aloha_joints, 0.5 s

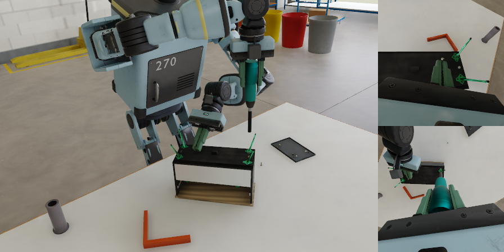R joints 123 11 -87 69 -80 100 -86, 548 -48 380, 1 -1 -100, 58 82 0, 36. L joints 67 7 -71 99 -144 53 16, 446 -177 170, 33 -74 -59, -91 -41 0, 2. Torso joints 467. Base. Camera 1143 -685 716, -72 50 -48, 60 80 -7
[1.163, 0.128, -1.236, 1.732, -2.515, 0.928, 0.276, 0.02, 2.146, 0.197, -1.526, 1.199, -1.392, 1.748, -1.506, 0.33, 0.467, 0.000, 0.000, 0.000]

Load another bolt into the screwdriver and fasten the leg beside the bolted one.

[1.212, 0.249, -1.184, 1.913, -2.399, 1.032, 0.267, 0.00, 2.179, 0.181, -1.508, 1.159, -1.375, 1.786, -1.523, 0.00, 0.467, 0.000, 0.000, 0.000]
